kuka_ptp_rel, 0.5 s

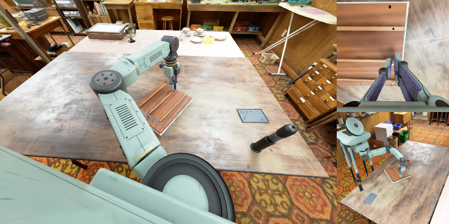R joints -61 98 90 80 74 93 -91, 765 175 816, -7 -12 -99, 94 -33 -3, 6. Torso joints 577. Base. Head 19 53. Camera 226 24 1298, 56 19 -80, 32 -95 0

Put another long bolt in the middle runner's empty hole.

PTP_REL {A1 0.02, A2 -0.32, A3 0.31, A4 0.14, A5 0.26, A6 -0.39, A7 -0.05}
GRIP(0.2)
